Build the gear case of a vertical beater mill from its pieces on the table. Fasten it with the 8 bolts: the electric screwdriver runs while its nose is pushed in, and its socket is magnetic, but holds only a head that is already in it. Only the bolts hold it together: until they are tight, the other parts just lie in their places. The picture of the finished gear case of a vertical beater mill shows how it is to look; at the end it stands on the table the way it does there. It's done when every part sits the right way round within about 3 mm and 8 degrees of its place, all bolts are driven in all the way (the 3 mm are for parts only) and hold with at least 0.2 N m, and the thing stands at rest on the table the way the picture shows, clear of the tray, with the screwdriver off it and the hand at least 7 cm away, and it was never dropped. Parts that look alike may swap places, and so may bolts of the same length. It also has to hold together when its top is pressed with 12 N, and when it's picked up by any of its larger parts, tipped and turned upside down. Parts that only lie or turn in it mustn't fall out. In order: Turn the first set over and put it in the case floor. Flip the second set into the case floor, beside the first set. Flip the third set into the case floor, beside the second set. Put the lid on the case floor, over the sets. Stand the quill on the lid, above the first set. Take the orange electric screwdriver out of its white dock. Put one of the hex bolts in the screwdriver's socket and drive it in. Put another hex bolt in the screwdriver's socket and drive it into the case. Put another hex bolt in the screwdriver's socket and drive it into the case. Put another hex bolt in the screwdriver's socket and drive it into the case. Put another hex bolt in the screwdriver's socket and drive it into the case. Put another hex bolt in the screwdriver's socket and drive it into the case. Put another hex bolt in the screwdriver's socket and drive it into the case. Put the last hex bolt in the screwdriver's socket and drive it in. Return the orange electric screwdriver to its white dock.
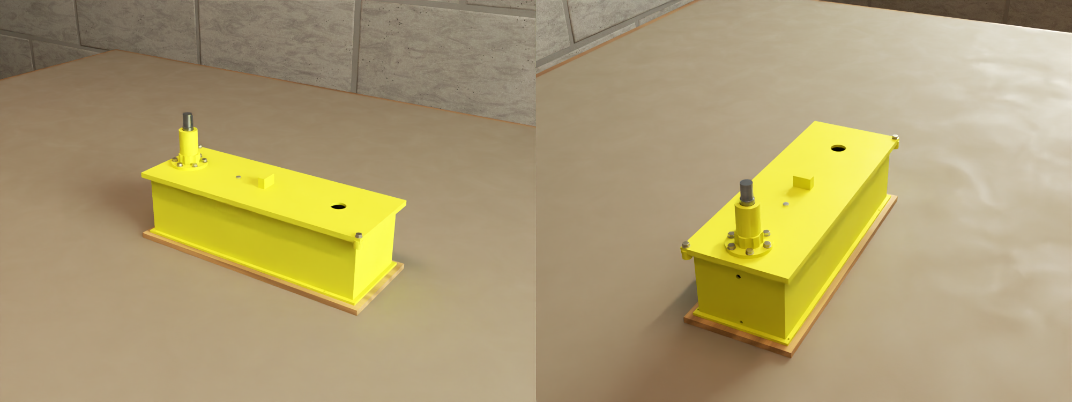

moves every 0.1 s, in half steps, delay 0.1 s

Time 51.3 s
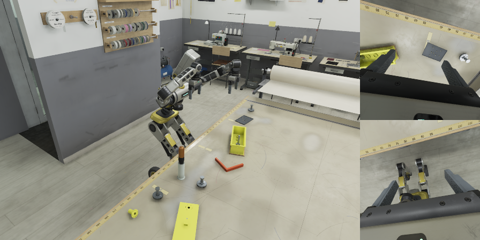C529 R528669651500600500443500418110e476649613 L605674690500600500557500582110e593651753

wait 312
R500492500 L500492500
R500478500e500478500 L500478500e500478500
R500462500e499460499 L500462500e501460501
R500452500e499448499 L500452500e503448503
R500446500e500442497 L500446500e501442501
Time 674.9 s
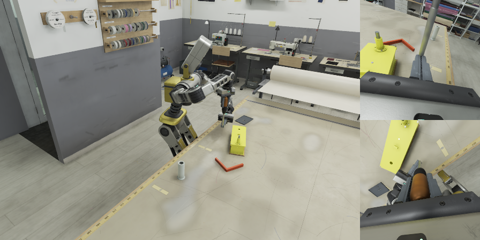C529 R577671614499600501412500452033e525632566 L577712615464521409407501537001e600698737

L500500503500500500507
R500494500 L503500511
R501490499 L511498524500502497500
R505488489499500499500 L521496539503502491500
R512492473498500496500 L531494557507504481500
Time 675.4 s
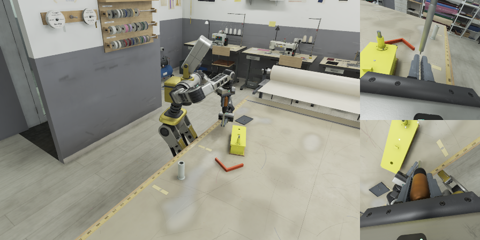C529 R577670614499600501412500452033e525631566 L578711618464522409407502537006e600699739

R518500454500500494500e483504489 L544494569513508468500
R526510434498500493500 L556500575519512457500
R532518423497500492500 L566504576521516451500
R536526418497500489500 L570506580524520448500e513438542
R535528425497500489500 L575506584524524448503
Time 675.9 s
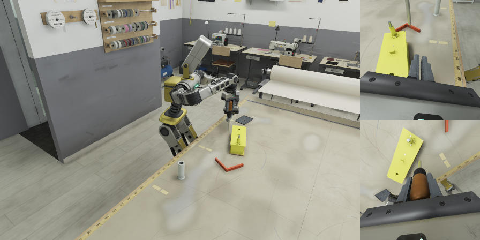C529 R584673598506600499413505452033e521634563 L592711638468547418417527548006e603686753

R527530440495500490500 L575508587525528450500
R520532461497500492500 L572514587525530453500
R512534478497500492500 L569522587527532454500
R505528491498500493500 L569530587530534457500
R501518499500500494500 L569536584530538460500e503472508
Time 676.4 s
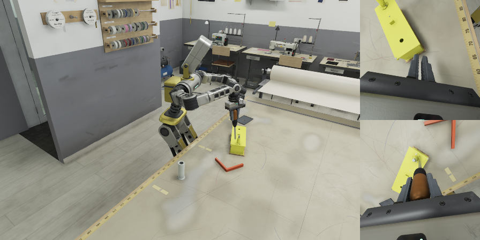C529 R590682586514599497413511451033e517641560 L612716661477577441450543575008e603674762

R500510500e493500499 L568542586530540462500
L568544589531540464500
L568544589533540468500
L566544584535542472500
L563542579535542475500
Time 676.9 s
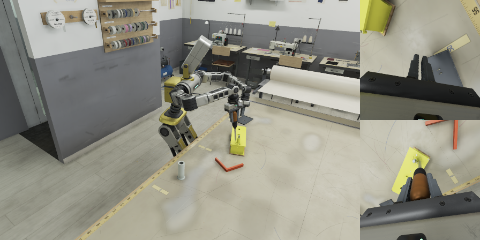C529 R590684586516599497413512452033e516642559 L630727685489596473495527596008e603669764

L556542572532540478500
L547542558526534484500
L535540541521524489500
L521534525514514494500
L507524510
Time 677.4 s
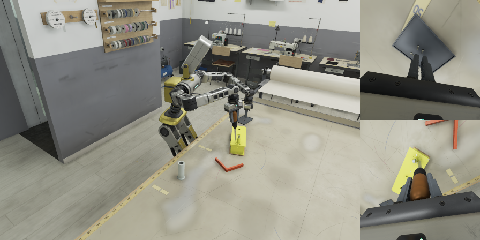C529 R590684586516599497413512452033e516642559 L642738701500600499526501596008e604669762

L500514503
hold
hold
hold
hold
hold
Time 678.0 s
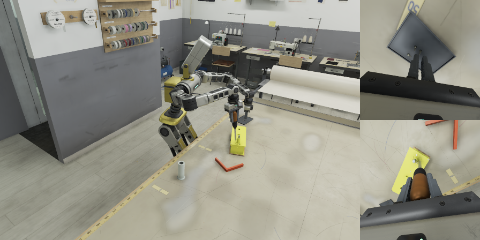C529 R590684586516599497413512452033e516642559 L643740702501600500528500596008e605670761

hold
hold
hold
hold
hold
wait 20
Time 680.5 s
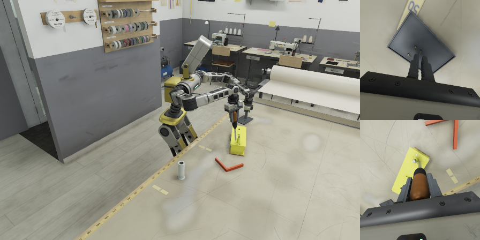C529 R590684586516599497413512452033e516642559 L643740702501600500527500596008e605670761

hold
hold
hold
hold
hold
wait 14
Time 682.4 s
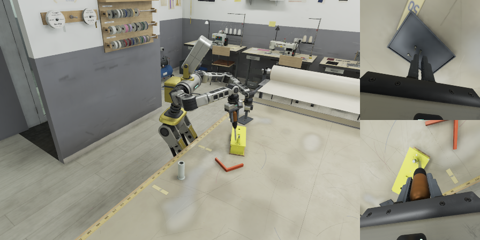C529 R590684586516599497413512452033e516642559 L643740702501600500527500596008e605670761

hold
hold
hold
hold
hold
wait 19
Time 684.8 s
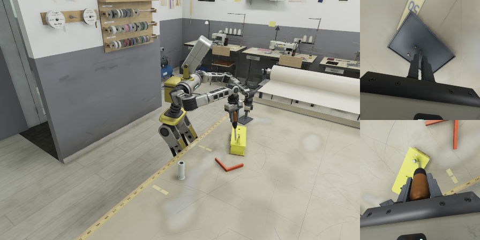C529 R590684586516599497413512452033e516642559 L643740702501600500527500596008e605670761

hold
hold
hold
hold
hold
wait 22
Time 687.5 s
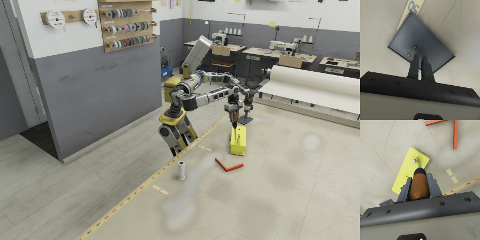C529 R590684586516599497413512452033e516642559 L643740702501600500527500596008e605670761

hold
L501502499
R501500501 L503506497500502500500
R501502501 L503510497
R503506500 L504516498500504500500
R501508499 L506518500
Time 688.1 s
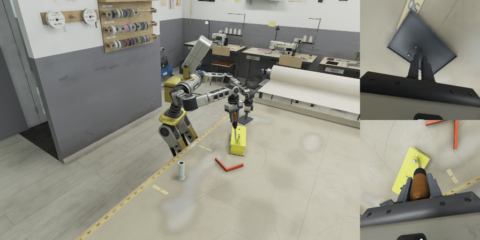C529 R590685586516599497413512452033e516642559 L643742701500600500529500596008e605671760

R501506499 L504516498
R500504500 L500512500
R499502501 L499508501
R496504502 L499506501
L496504502
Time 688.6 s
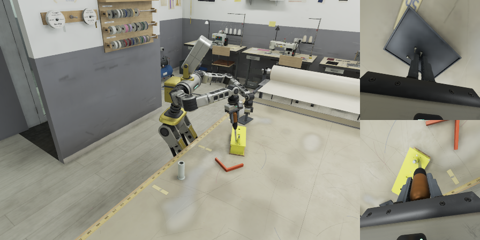C529 R590686586517599496414513451033e516642559 L644745701500600500530500596008e605672759

R497504500 L496504502500500500503
R500504500502500504500 L497504500500500500503
R504504498502500507500 L499502499500500500489
R514500497500500511500
R518496495502500516500
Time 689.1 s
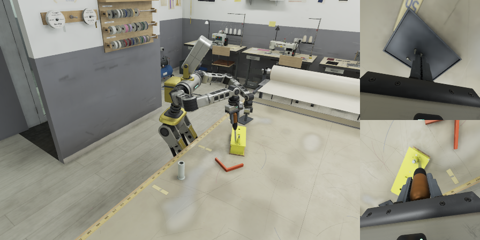C529 R591687586512599498413510451033e519642560 L643746701501600500530500596002e605673760

R522498494502500516500
R522500494503500514500
R518498495502500513500
R513496498500500508500
hold
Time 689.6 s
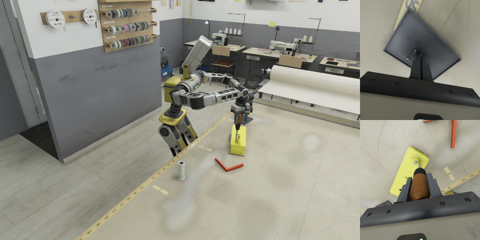C529 R596687585500600500413500451033e527641563 L643746701501600500530500596002e605673760

R501498499
hold
hold
hold
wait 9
L499500501
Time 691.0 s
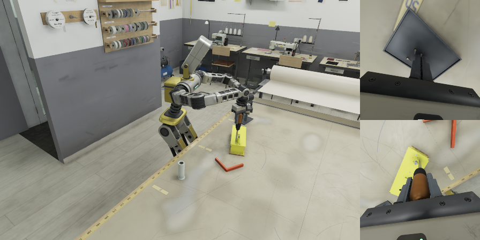C529 R597687585499600500413500451033e528641564 L643746701501600500530500596002e605673760

R501500499 L497492500
R501504499 L494482495496498502500
R500506500 L488468481492492503500
R501510499 L476458467486482506500
R501514499 L462452450479472513500
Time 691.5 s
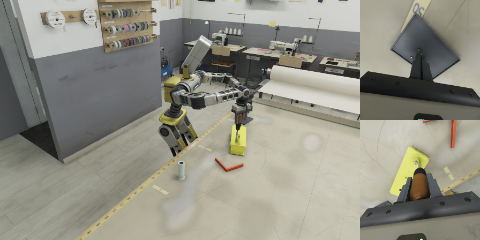C529 R597687585499600500413500451033e529641564 L641741699499600496525504597002e604672761

R501514499 L450450439472466518500
L441452428469462521500
R501512499 L437452421468460525500e496496507
L438450420470460529500
L441448420471462531500
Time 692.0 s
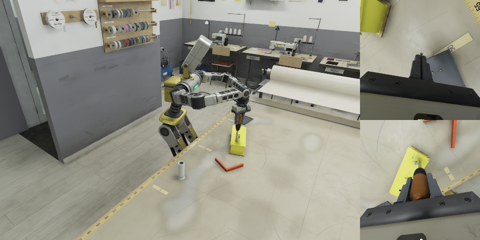C529 R597688585499600500413499451033e529641564 L626727680488594468489531594002e603670763

R501512499 L440450421471464533500
L440452421471464536500
L440460421473466538500
L438468420474468539500
L435478417474468542500
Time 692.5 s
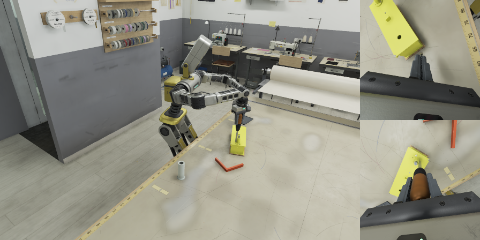C529 R597688585499600500413499451033e529641564 L610715659476576439448543574002e603673762

R499512499 L434486416474470545500e502532474
L432492414477474547500
L432494414477476547500
R501510499 L430496417479478549500
L431498421479482549500
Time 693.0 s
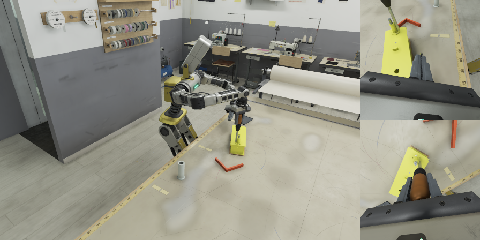C529 R597688585500600500413500451033e528641564 L592711636468547418417527548002e604683754

R501512499 L440502424480486544500
L450506431483490539500
R501512499 L461508442488494527500
L475506457495496517500
L486502474499498507500
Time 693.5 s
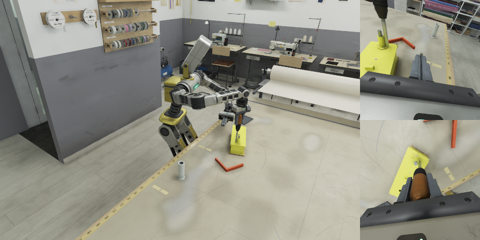C529 R597688585499600500413500451033e529642564 L578712617464522409407502538002e599698740

L494502486
L498502493
hold
hold
hold
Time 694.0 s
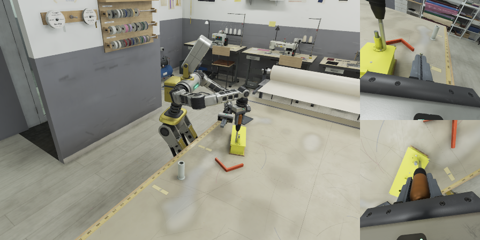C529 R597688585499600500413499451033e529642564 L576712615464521409407500537002e599699737

hold
hold
hold
hold
hold
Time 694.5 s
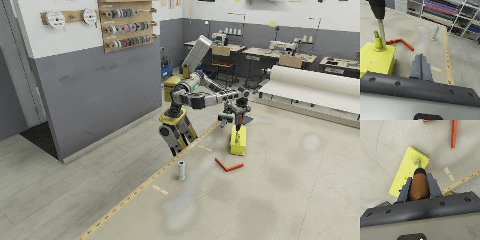C529 R597689585499600500413499451033e529642564 L576712615464521409407500537002e599699737

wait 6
R501506499
R500500500
R499490499
R497476500
R492450506
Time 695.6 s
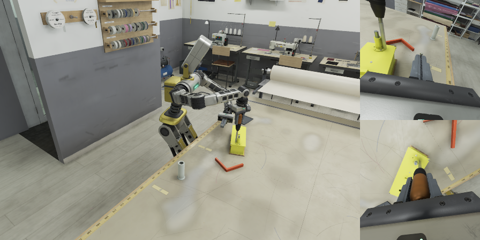C529 R597688585499600500413500451033e528641564 L576712615464521409407500537002e599699737

R482434519 L499498501
R471438539
R462444555501500501500
R454450569
R450458579e492470509
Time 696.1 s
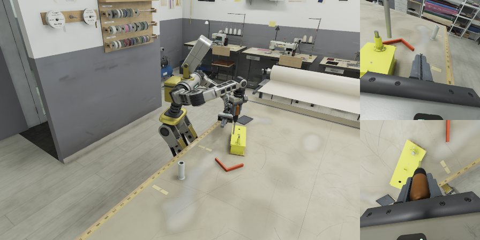C529 R591673592500600500413500452033e526636565 L576712615464521409407500537002e599699737

R451472581
R457484572
R468496552
R480502533
hold
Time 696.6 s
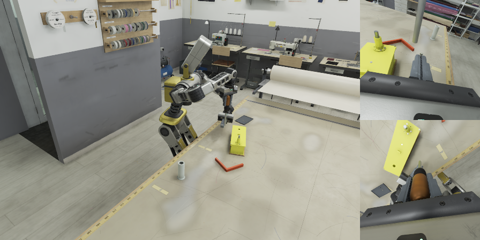C529 R579667610499600500412499452033e525630566 L576712615464521409407500537002e599699737

R499500504
hold
hold
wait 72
R499500501
R497502506
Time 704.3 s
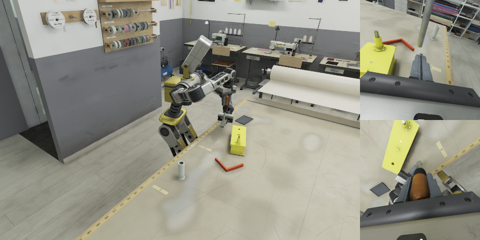C529 R578668612499600500413499452033e525630566 L576712615464521409407500537002e599699737

R495504509
R495508511
R493510510500502500500
R497508506500506500500
R499504501500522500500
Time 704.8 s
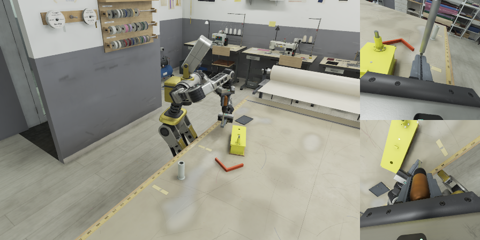C529 R576670614499600500412499453033e525631566 L576712615464521409407500537002e599699737

R500502500500552500500e493488502
R500500500500580500500
R500500500500598500500
R500500500500604500500e489480506
R497498500500606500500
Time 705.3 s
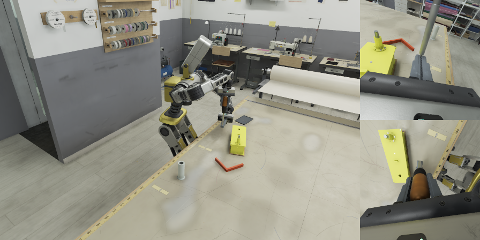C529 R576671615499600501403499524033e523627567 L576712615464521409407500537002e599699737

R497498500500606500500
R499500501500606500500e489478509
R499500501500608500500
R500498503499606501500
R500498500500596500500
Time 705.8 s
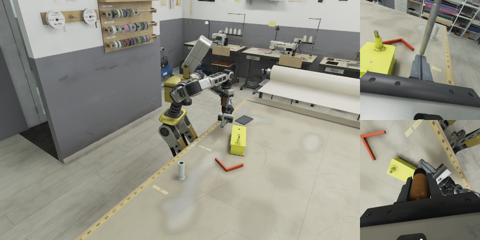C529 R576671615500600501458500591033e521623569 L576712615464521409407500537002e599699737

R500500500500578500500e492482509
R500500500500534500500
R500498500500470500500
R500498500500422500500
R500500500501400501500
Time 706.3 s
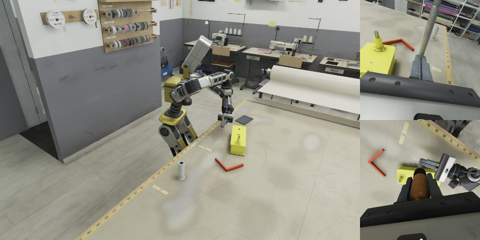C529 R576671615500600501481500598033e520620570 L576712615464521409407500537002e599699737

R500498500501394501500e510518493
R500498500501394501500
R500498500501394501500
R503500500501392501500e511518494 L500500500
R503500500501392501500
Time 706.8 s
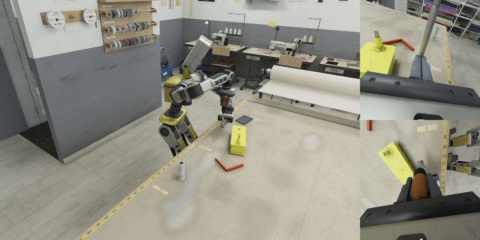C529 R576671615499600501408499539033e523626567 L576712615464521409407500537002e599699737

R500498500501392499500
R499498501501402499500e504516496
R500498500500424500500
R500498500501450501500
R500500500500476500500
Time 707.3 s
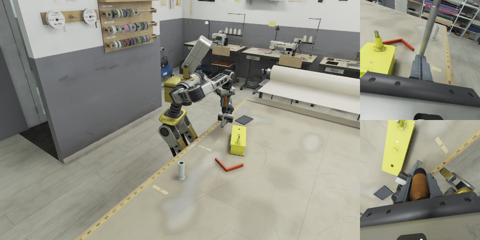C529 R577671614499600501411499454033e525631566 L576712615464521409407500537001e600699737

R499500501500494500500
hold
R500498500
hold
hold
